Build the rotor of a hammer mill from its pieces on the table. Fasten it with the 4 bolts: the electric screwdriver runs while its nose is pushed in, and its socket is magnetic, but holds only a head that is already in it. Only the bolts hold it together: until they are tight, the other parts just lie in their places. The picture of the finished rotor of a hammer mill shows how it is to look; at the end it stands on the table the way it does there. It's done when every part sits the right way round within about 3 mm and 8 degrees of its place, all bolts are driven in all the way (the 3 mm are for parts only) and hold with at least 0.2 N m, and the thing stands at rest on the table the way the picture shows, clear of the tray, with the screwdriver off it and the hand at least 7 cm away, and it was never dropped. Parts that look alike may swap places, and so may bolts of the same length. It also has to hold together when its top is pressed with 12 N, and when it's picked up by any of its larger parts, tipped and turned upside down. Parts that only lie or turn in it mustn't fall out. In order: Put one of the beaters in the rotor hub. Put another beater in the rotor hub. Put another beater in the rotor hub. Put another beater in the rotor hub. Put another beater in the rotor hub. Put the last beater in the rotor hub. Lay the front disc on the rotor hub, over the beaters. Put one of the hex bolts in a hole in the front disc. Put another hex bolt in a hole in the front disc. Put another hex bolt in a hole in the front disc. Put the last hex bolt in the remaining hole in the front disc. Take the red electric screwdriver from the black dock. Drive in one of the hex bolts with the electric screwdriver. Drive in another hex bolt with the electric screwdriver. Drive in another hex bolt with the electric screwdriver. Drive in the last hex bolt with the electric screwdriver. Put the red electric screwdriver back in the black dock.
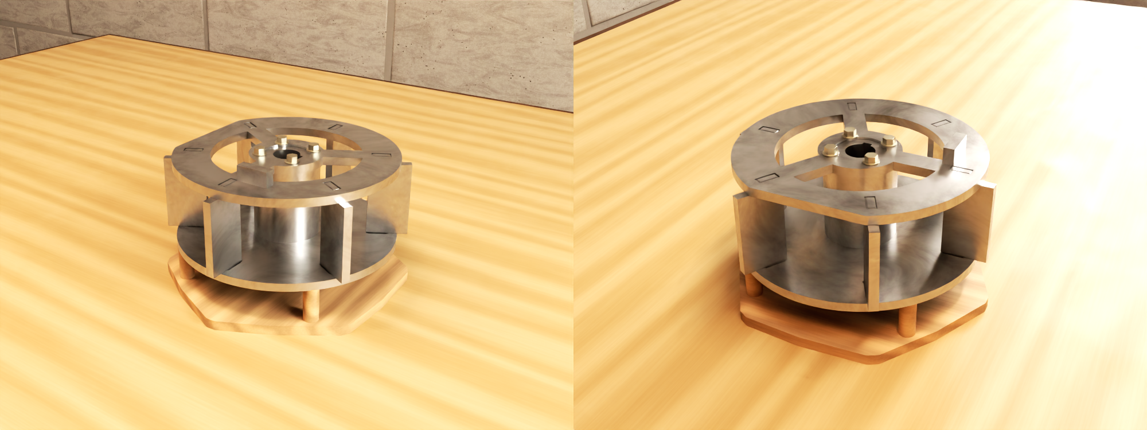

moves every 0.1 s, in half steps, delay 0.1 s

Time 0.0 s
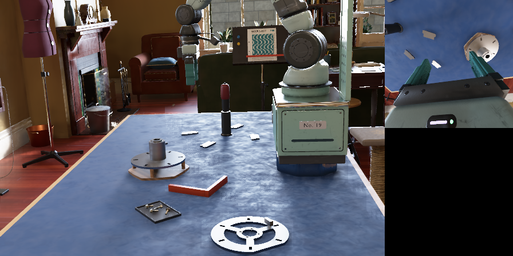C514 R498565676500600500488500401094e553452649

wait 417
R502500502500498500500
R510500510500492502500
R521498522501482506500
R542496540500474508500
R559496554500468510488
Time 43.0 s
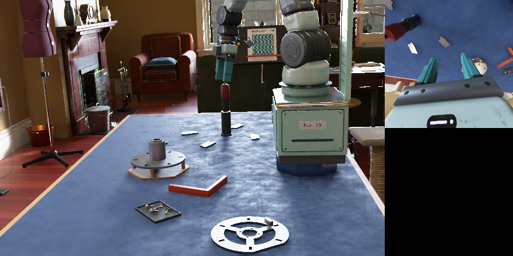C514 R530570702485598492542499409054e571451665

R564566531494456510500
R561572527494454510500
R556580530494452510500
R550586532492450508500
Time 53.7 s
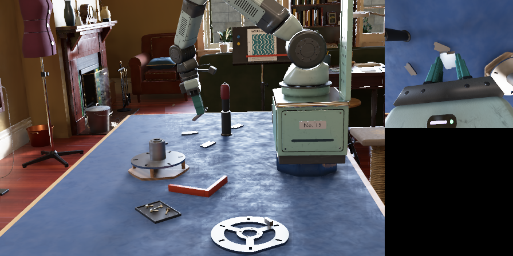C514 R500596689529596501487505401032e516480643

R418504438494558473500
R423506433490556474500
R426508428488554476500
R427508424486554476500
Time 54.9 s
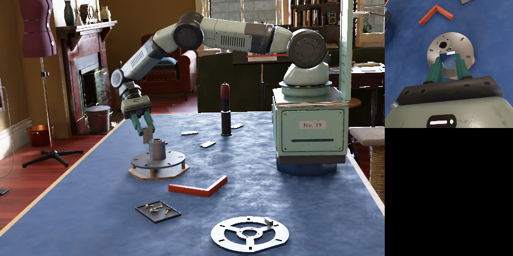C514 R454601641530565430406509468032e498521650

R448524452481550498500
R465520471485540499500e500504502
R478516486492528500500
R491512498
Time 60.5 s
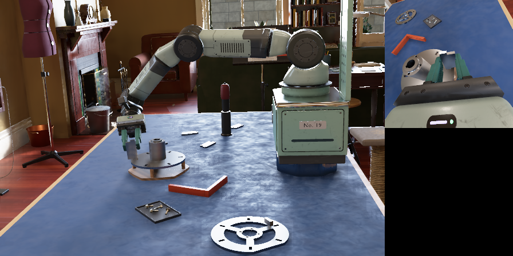C514 R446610634505548412400505497032e499530656

R504504507485500507500
R503504505491500504500
hold
hold
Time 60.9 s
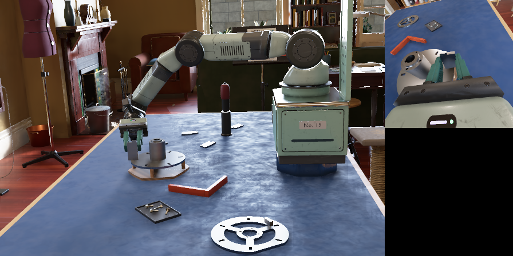C514 R446610635503542409400501497032e499533659

R500500500500500500500
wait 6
R500500500500500500516
hold
hold
hold
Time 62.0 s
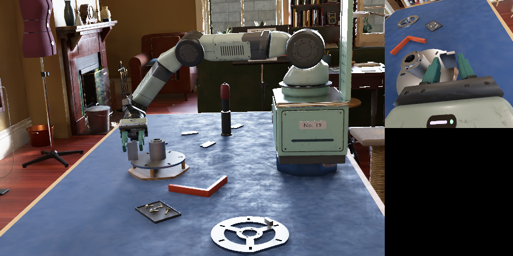C514 R446610635503542409400501497048e499533659

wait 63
R501494506
R504482516
R507468533502502500500
R517458556506506499500
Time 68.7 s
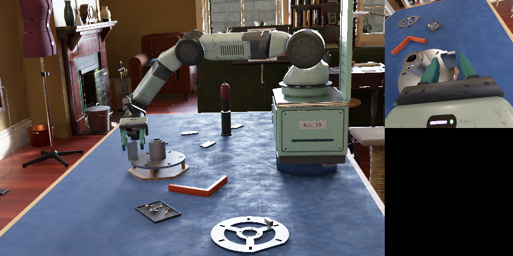C514 R446608637503542409400501497048e500530660

R529460573508508500500
R542470585510510500500
R549484589510508500500
R550492593510508500500e520472532
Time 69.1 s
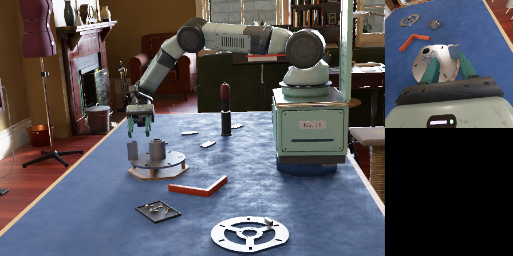C514 R453601652497547412400501504048e504519667

R552500593510508498500
R553502589510508498500
R557504588512508499500
R558504585512508499500
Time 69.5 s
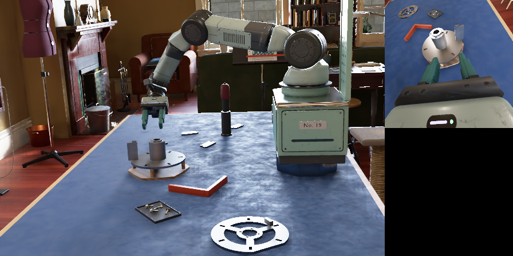C514 R463601671492553416400501510048e508516674

R559502587510508498500
R557506588510506498500e522500536
R557508590512508497500
R555506590512508497500
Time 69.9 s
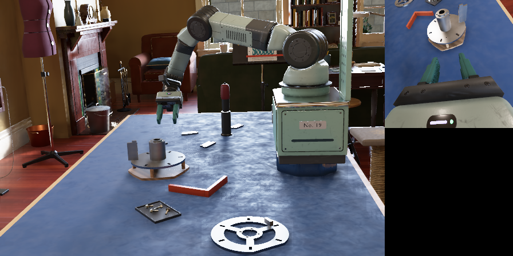C514 R475602690488560421401500515048e513514683

R553504589510508498500
R551508589510508498500
R549510591512510497500
R544506595512510497500e532520540
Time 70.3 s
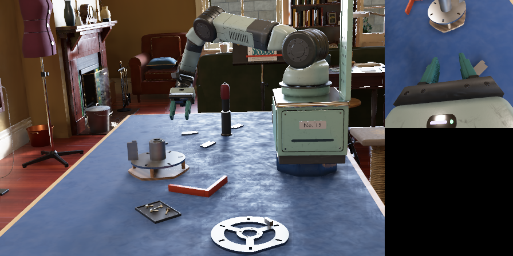C514 R486603709484566426402501522048e520516692

R542502597512512497500
R544504597514514497500
R549506598513516495500
R550510595513516495500
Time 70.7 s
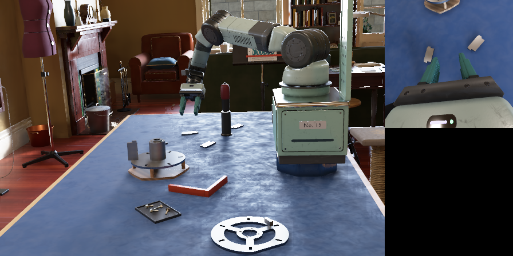C514 R494604729479573434405500530048e528521701

R554512594513518495500
R557514588511520495500
R564512576509520496500
R579514560508518498500e541510528
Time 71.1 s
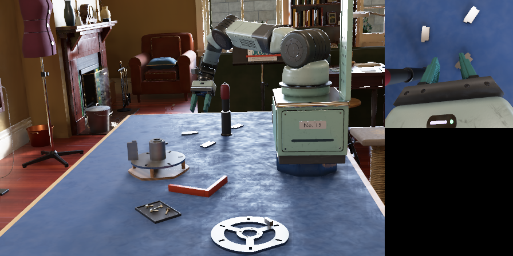C514 R505606748474578443409501542048e538526710

R592516551506518499500
R595520546502516500500
R594522542502514498500
R596526542502514498500
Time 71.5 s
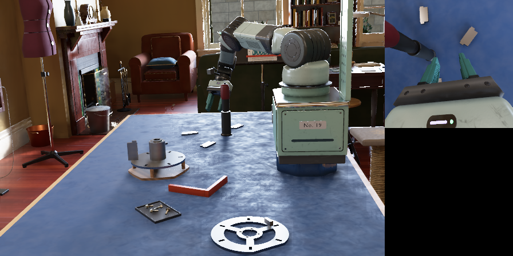C514 R523610759468580449415500553048e548529716

R586526538502512500500
R577532532502512500500
R554534521502510500500
R531534511503506497500
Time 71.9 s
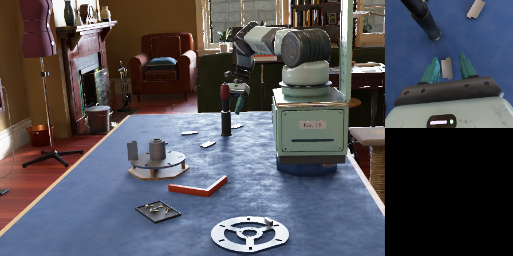C514 R540616766465581453420500560048e559534720

R515528505503504497500
R504514501
hold
hold
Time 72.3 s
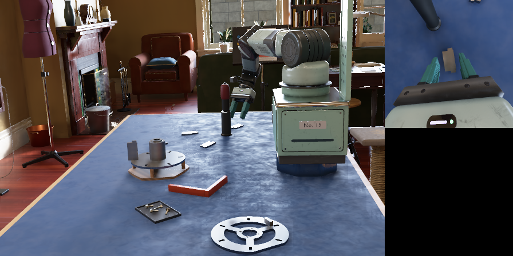C514 R543620767464582455422500562048e560536720

hold
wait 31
R500508500
R502518500
R502526500
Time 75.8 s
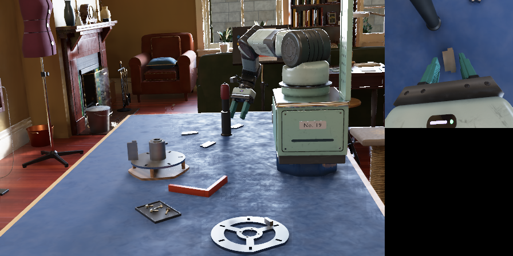C514 R543621767465582455422500562048e560537721

R502528498
R502528500
R502524502
R502516502
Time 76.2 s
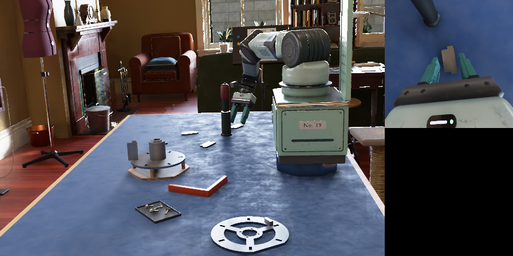C514 R544627767465582455422500562048e562542721

R502508500
hold
R500502500
R500500500500500500460
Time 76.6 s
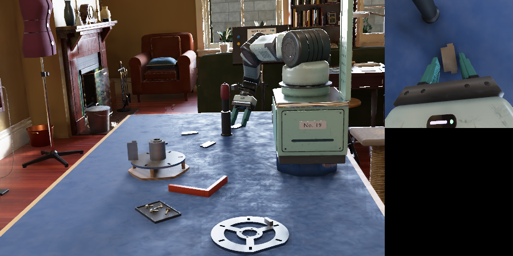C514 R544628767465582455422500562048e562542721

R500500500498500500460
R500500500500500500460
R500502500500500500500
R500500500500500500467
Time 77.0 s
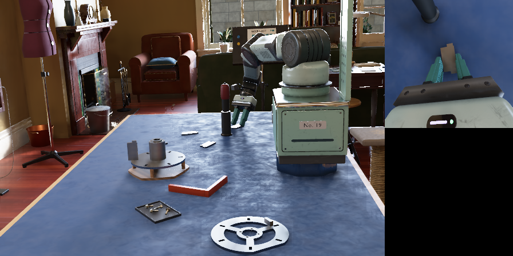C514 R544629767464582455422500562032e562543721

hold
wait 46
R500496500
R498480500
R492460502505498497500e468458493
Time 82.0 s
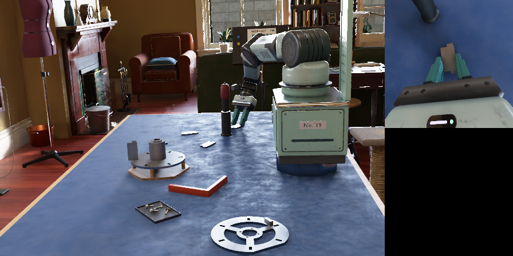C514 R544628767464582455422500562032e562541721

R476442503516498488500
R454436504525496482500
R433450501532496476500
R413470495535496474500
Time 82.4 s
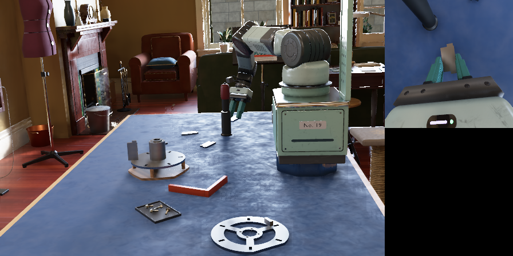C514 R538617767472589465421499561032e546525714

R401480490537494473500
R400486486539492473500
R402490475541492474500e388476396
R410494463541490474500
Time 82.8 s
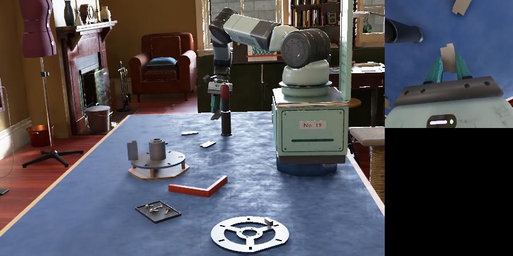C514 R518613765491599491418498557032e523516695

R424492445540488477500
R437490428540484479500
R453492412535484482500
R471494406529484485500
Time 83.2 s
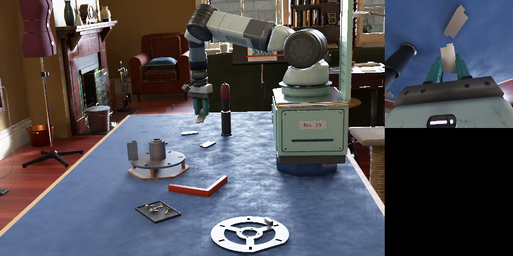C514 R503612752505598520412495548032e506511668

R478494402522486489500e464480375
R479492400519486492500
R482492402517488492500
R481492396515488495500
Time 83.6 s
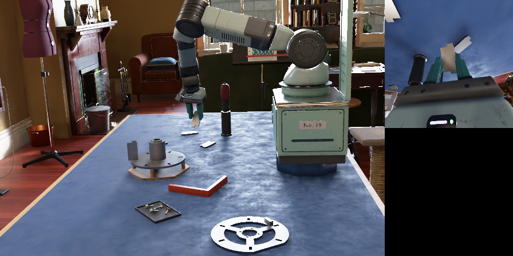C514 R499611732509593536407494537032e501507643

R481492396513490495500
R482490395514490497500
R482490393514488497500e510502373
R484488395512490497500
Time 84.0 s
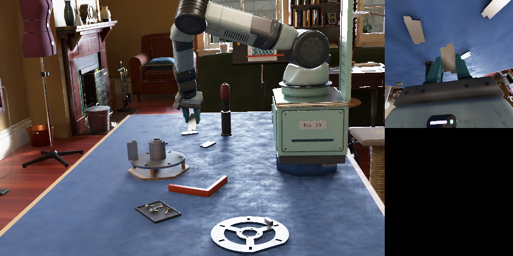C514 R496609711508588546405493530032e502504619

R486488392509490496500
R490488394510490498500
R491490395512490497500
R491490397512490497500
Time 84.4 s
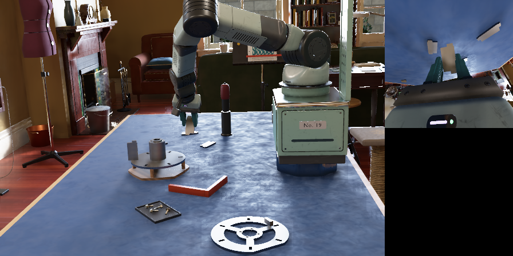C514 R494606688505585553403493522032e510507593

R487492396510490498500
R485494399510490500500
R483498397510488500500
R482500393510488498500e586558399
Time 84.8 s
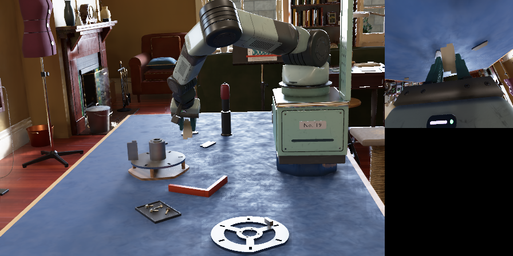C514 R491605667502580560401492514032e525515569

R481502389510488500500
R484502395512488499500
R489504408512488499500
R491506426510488500500
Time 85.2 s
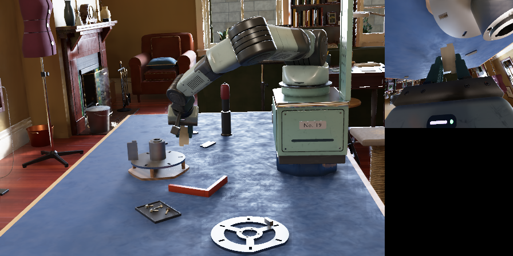C514 R488605645497575566400492504032e544526553

R493512450508490500500
R495514468508492500500
R497510486
hold
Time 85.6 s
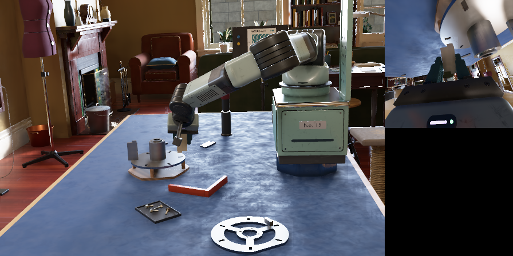C514 R487607636492571570400492497032e551533549

hold
hold
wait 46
R500502500
R500504500502498500500
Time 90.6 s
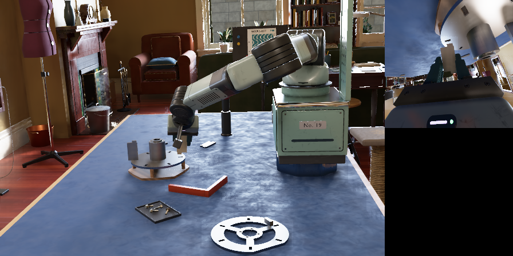C514 R487607636492571570400492497032e551533549

R500508498
R500508498
R500508500
R502508502
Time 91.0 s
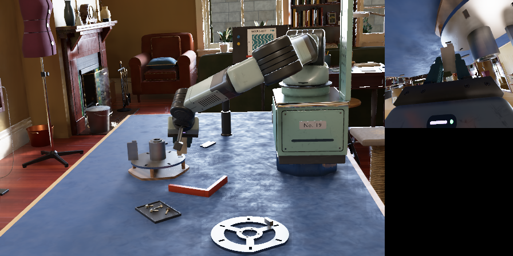C514 R487609635492570571400492496032e551534549

hold
R502502502
R503502503
R505502503504502499500
